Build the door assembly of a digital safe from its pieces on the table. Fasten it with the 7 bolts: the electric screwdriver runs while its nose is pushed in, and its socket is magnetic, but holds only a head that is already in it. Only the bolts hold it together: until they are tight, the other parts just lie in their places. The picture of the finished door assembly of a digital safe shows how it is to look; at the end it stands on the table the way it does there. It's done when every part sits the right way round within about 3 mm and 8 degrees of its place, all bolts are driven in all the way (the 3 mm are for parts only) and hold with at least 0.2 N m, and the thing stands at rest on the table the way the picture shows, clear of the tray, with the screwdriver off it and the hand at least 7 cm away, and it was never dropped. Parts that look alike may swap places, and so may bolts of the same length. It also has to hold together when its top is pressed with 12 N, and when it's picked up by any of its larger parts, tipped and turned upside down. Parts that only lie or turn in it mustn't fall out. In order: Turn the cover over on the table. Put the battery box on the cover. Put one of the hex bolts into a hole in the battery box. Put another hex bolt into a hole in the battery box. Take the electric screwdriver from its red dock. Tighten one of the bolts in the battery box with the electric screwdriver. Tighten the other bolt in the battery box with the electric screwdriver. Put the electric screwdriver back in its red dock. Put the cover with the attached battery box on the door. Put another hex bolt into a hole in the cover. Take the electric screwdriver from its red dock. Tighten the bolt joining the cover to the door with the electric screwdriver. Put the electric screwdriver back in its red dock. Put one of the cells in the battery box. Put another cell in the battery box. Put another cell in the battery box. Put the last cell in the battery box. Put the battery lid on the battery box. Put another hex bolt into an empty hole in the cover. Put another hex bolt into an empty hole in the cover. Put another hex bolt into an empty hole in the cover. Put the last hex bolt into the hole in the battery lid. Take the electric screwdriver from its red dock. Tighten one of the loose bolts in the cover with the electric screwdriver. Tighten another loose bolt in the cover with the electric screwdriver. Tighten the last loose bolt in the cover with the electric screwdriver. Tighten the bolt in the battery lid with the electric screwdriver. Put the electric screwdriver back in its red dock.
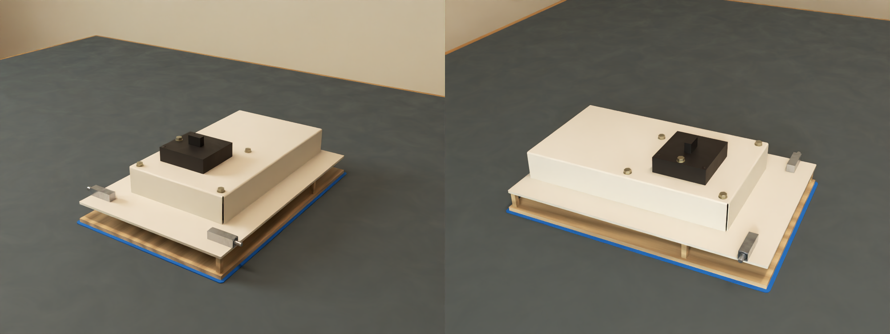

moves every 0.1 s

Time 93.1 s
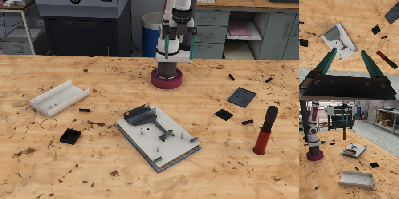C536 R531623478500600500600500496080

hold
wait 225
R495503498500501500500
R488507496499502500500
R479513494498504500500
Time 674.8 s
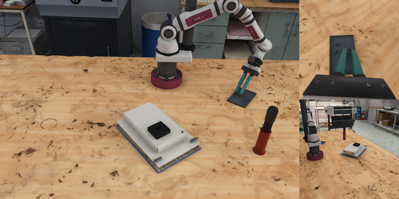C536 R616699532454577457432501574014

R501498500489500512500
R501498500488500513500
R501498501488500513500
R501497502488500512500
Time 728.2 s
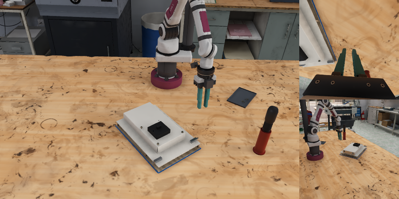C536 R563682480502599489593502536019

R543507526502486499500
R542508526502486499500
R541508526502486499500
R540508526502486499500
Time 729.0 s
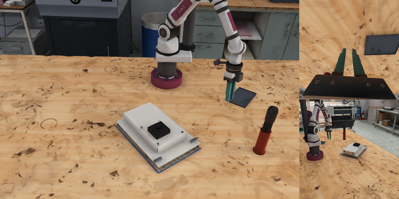C536 R596688501504600494573502568019

R539513530502487499500
R535513528502488500500
R530514525501490500500
R524512520501492499500
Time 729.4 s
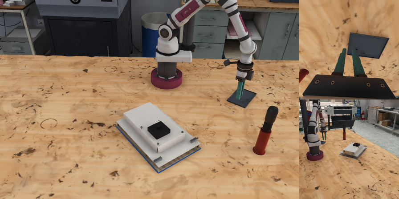C536 R611694513503600495559502581019

R516508513501494499500
R509505508
R504503504501499499500
hold
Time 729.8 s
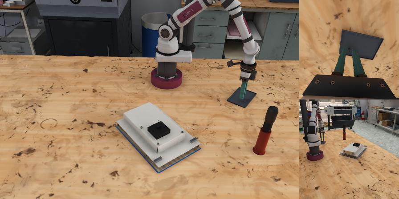C536 R617697519504600497553501585019

hold
R501500500
hold
hold
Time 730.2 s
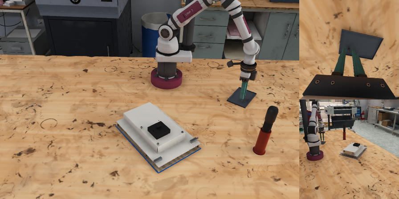C536 R618697519504600497553500585019

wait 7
R500501500500500500495
R500505500
R500510500
R501511500500501500506
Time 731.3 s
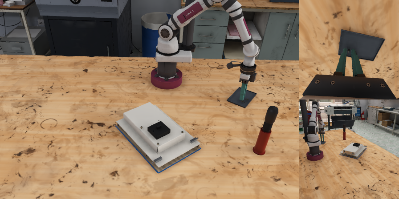C536 R618700519504600497553500585014

R501509500
R500507500
R500507500
R500506499
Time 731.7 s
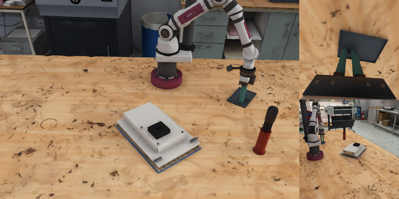C536 R618703519504600497554500584014

R500504499
R500503499
hold
R500501500500500500494
hold
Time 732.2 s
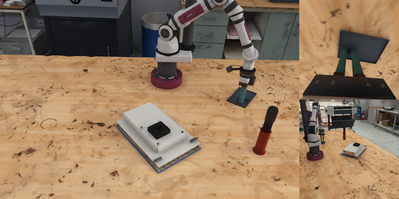C536 R618704518504600497554500584014

R500502500500500500494
R500502500500500500497
hold
R500501500500500500497
R500501500499500500497
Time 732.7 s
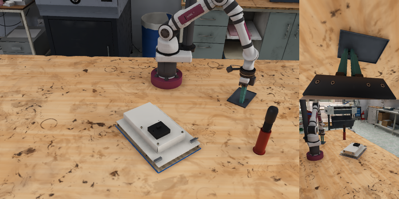C536 R618704518504600497554500584008

R500501500499500500497
R500502500500500500497
R500502500500500500497
R500502500500500500497
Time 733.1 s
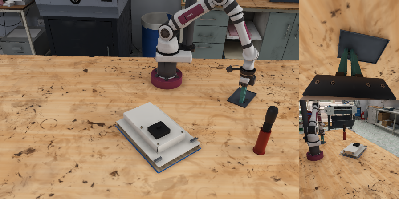C536 R618704518504600497554501584008

hold
R500502500500501500497
R500500500
R500494500500499499500
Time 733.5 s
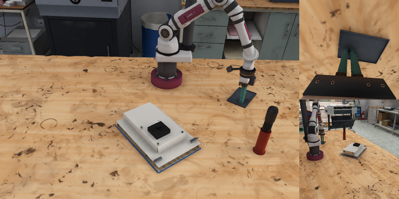C536 R618704518504600497555501584008

R500489499500497499500
R499491497500492500500
R498496495500488501500
R498498493500486501500
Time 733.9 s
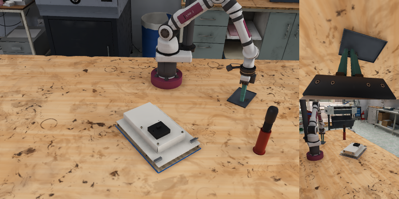C536 R618701517505600497545500589008

R498500494500486500500
R498503496500490500500
R498506498500494500500
R499507499
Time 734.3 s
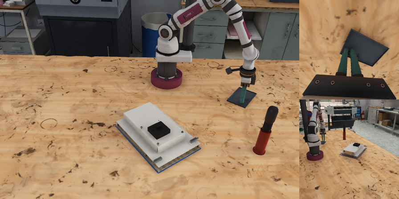C536 R617702516505600498531500595008

R500507500
R500505500
R500502500500500500514
R500501499500500500506
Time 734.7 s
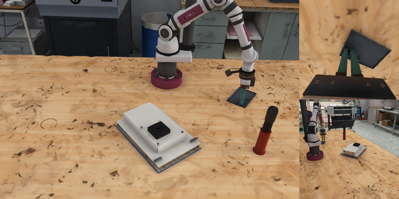C536 R617704516505600498530500595008

hold
R500500500
hold
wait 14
R500498500
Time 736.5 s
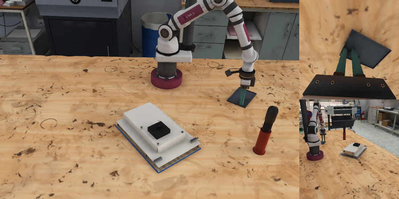C536 R617704516505600498530500595014

R500491500500501500500
R499486500502503501500
R499490501507507503500
R498497503510510505500
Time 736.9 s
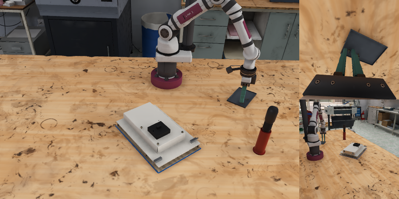C536 R616700516504600500533498594014

R498500504512511505500
R499500504512512505500
R499500503512513505500
R498500503512513505500
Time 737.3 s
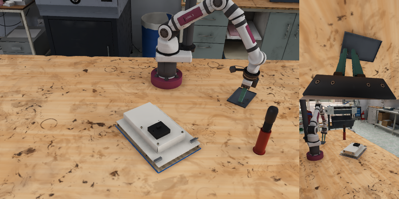C536 R616700517497598520552484584014

R498500504512513505500
R499500504512513505500
R499500504512513504500
R499499503512513504500
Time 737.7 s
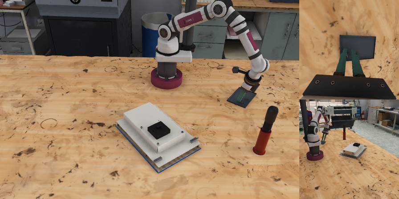C536 R615700518496593537568475569014

R500499503512513504500
R500499503512513504500
R500499503512513504500
R500499503512513503505
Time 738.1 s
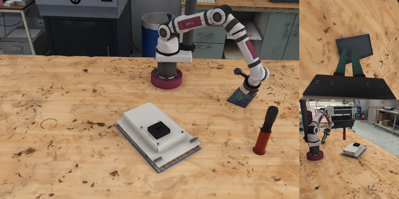C536 R615700519499585552580470551014

R500499503512514503500
R500498503512514503500
R500498502512514503500
R501498502511514503500
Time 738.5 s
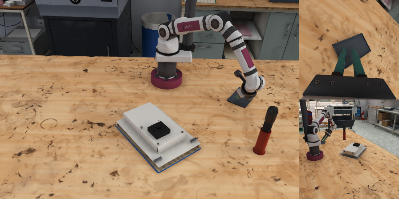C536 R614699521509574567591466525019

R501498502511514502500
R501498501511515502500
R501498501511515502500
R501498501510515502500
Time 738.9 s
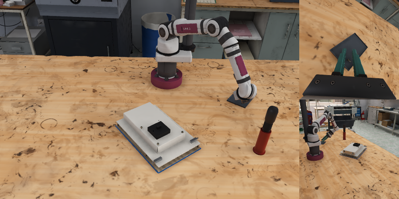C536 R615698521522563575595468499019

R501499501510515502500
R501499500510515502500
R501498500510515502500
R502498500509515501500
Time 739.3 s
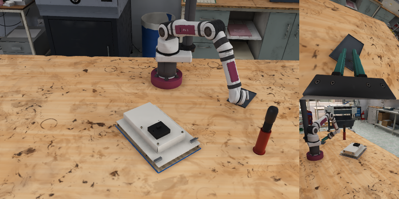C536 R615698522538552577592473473019

R502498499509516501500
R502499499509516501500
R501499499508516501500
R502499499508517501500
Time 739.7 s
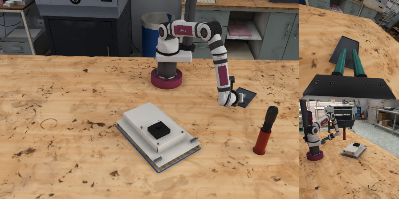C536 R616697522555543572583479449019

R502499498507517501500
R502499498507516501500
R501500498507516501500
R501500498506517501500
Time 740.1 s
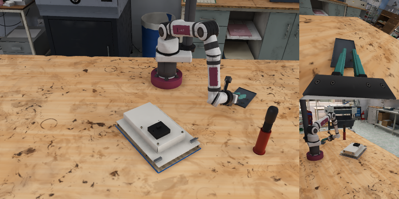C536 R616697521571537560568487428019

R502499498505517501500
R502499497505517501500
R501500497505518501500
R500500497505518501500
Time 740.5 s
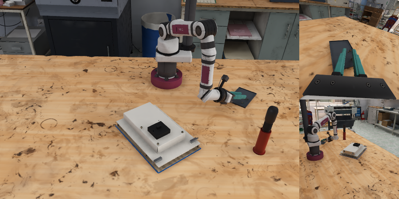C536 R617697520583534545550493414019

R500500497504517502500
R500500497504517502500
R500500497503518502500
R499500497502518502500
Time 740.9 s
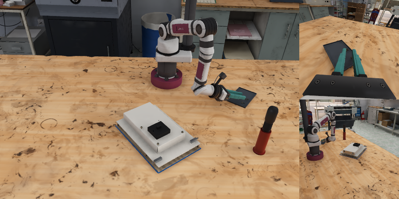C536 R617697519592535520522500402019

R499501496502518502500
R499501496501518502500
R498501496501518502500
R498501496500518502500
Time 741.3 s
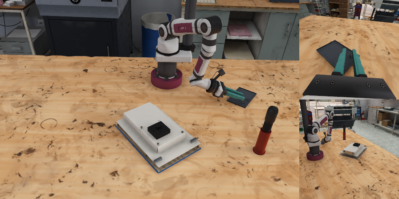C536 R616697517593537496495502400019

R499501496500517502500
R498501496499515503500
R498500498499512502500
R499500499500508501500
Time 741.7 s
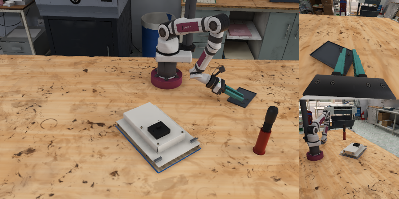C536 R615698516589541478475501403019

hold
R500500500
hold
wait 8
R500500500499500500495
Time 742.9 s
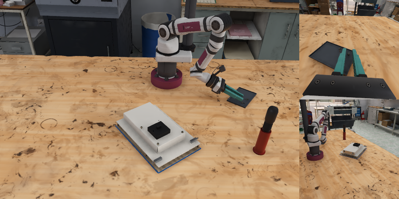C536 R615698516587541473470501404019

R502504499
R504508499500501500500
R504508499
R503507500
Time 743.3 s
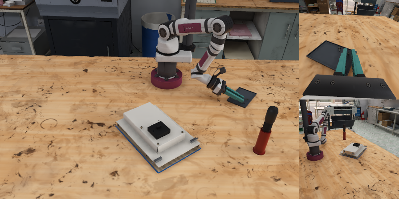C536 R616700515587541472470500405014

R502507500
R501506499500501500500
R501506499
R501505500
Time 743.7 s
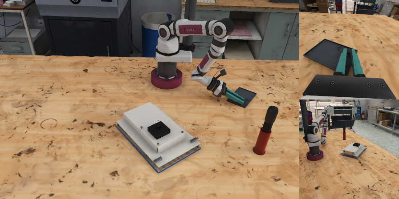C536 R617703515587541472469500405014

R500503500
R500502500
hold
hold
R500502501500500501494
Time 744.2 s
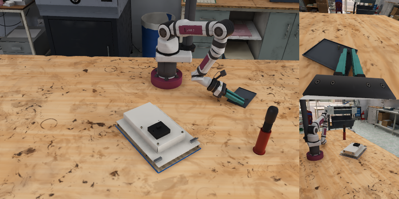C536 R617703515587540472469500405014

hold
R500502500500500501494
R500502500501500501497
hold
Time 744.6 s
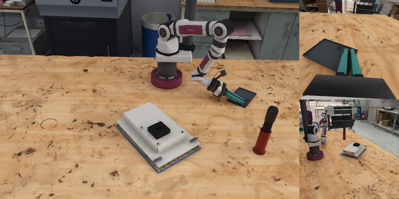C536 R617703515587541472469501405008

R500502500500500501497
R500502500500500501497
R500502500500500500497
R500502500500500500497
R500502500500500501497
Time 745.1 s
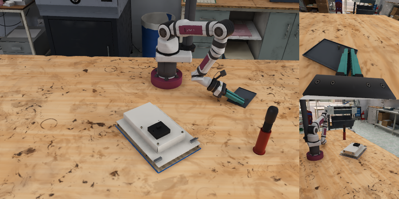C536 R617703515587540471469501405008

R500502500500500501497
hold
hold
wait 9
R500496501
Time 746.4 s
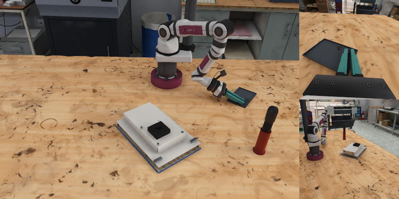C536 R617703515587540471469500405008

R500487501
R495482496498498502497
R488483490495496504497
R479487484492494506497
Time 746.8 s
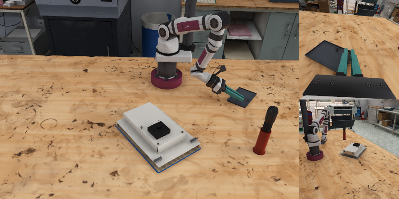C536 R613696513586543473473495404008

R472491480489492508500
R468494479488491510497
R468496480488491511497
R468496481489491512500
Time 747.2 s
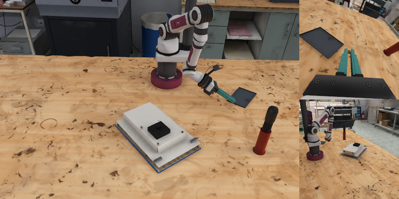C536 R600694504583551476487475404008

R468495482489491512497
R468495482489491513497
R468496482490491513500
R468495482491491514500
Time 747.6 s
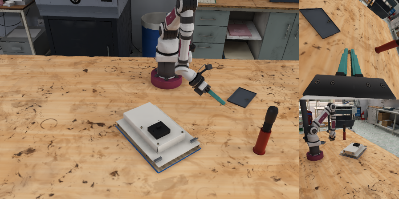C536 R586691496576561478506460409008

R468495483491491515497
R468495483491491515497
R468496482492491515500
R468496483493490516500
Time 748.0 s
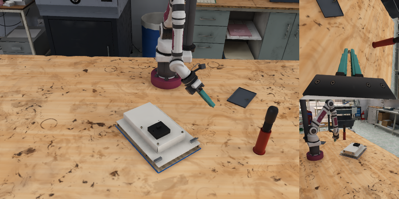C536 R573689490566572480525453415008

R468495484494491516497
R468494484494491516497
R468495483494491516500
R467495483495491516500
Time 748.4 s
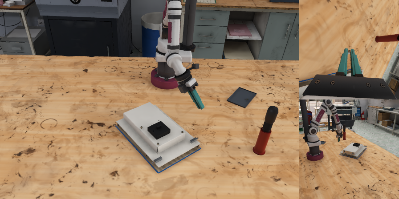C536 R558686482549585481550455426008

R466495484496491516500
R465495484497491517500
R465496484497491517500
R464496484498491517497
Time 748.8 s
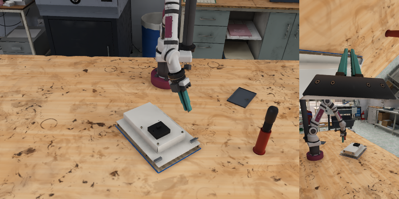C536 R542684476530594482569466436008

R464496485499491517500
R462495486499491517500
R460494486500491518500
R459493486501491517500
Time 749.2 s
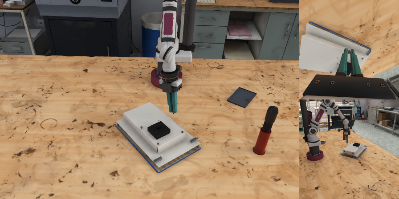C536 R526681470509598485583484446008

R461494487501492516500
R468500490501494513497
R477507493501495510500
R487511496501497506497
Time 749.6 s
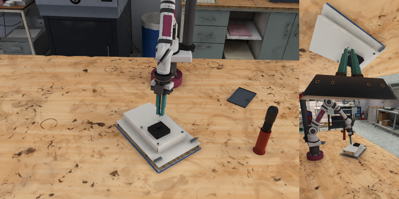C536 R514681466496599486589497454008

R496513499
R500510500
R500505501
R500502500
